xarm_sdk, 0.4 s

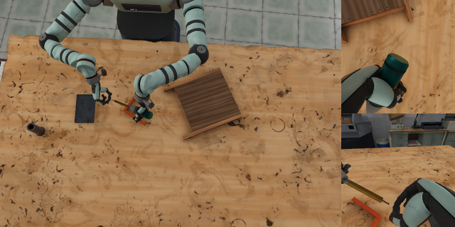R 635 -119 117, 11 67 -73, 90 -38 -21, 0, tips 15 33 90, 16 42 92, 6 37 58. L 733 12 153, 74 -51 -43, 26 -37 89, 0, tips 14 -44 99, 19 -44 104, 4 -34 99. Base. Camera 1035 175 1466, -25 -1 -97, -5 100 1
right.set_servo_cartesian([634.9, -118.8, 117.0, -164.1, -40.2, 56.5])
right.set_gripper_position(0)
right.move_thumb(14.9, 33.0, 89.9)
right.move_index(16.1, 42.1, 91.5)
right.move_middle(5.7, 36.7, 58.4)
left.set_servo_cartesian([732.9, 11.9, 152.5, 116.0, -8.0, 51.4])
left.set_gripper_position(0)
left.move_thumb(14.2, -43.5, 98.7)
left.move_index(19.2, -44.2, 103.8)
left.move_middle(4.2, -33.6, 98.7)
base.move(0.0, 0.0, 0.0)

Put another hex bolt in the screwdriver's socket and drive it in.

right.set_servo_cartesian([630.2, -147.7, 105.3, -165.1, -38.3, 55.7])
right.move_thumb(15.5, 34.2, 89.2)
right.move_index(15.9, 40.8, 90.8)
right.move_middle(5.6, 36.7, 58.4)
left.set_servo_cartesian([738.7, 33.1, 159.3, 115.6, -9.8, 47.2])
left.move_thumb(26.0, -59.6, 88.6)
left.move_index(15.9, -27.6, 94.8)
left.move_middle(4.2, -32.7, 98.1)
